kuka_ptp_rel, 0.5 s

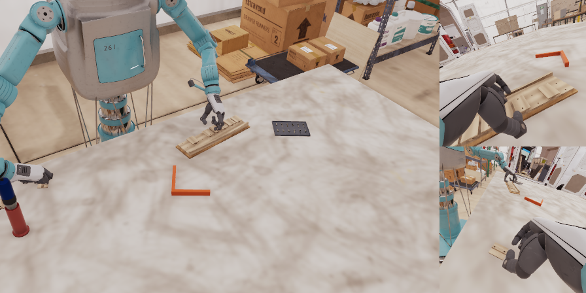R joints 45 50 -28 43 97 -97 -79, 417 -448 36, -36 18 -91, 43 90 0, 5, tips 17 32 106, 18 62 108, 6 43 74. L joints 6 40 -22 116 23 -46 51, 468 206 36, 15 -42 -89, -99 -11 -12, 30, tips 16 -16 107, 16 -78 107, 7 -44 74. Torso joints 290. Base. Camera 1553 -586 1060, -61 47 -64, 58 82 6

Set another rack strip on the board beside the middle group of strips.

R: GRIP(5.2)
L: PTP_REL {A1 -1.97, A2 3.31, A3 2.25, A4 2.69, A5 2.34, A6 0.02, A7 0.53}
L: GRIP(29.4)
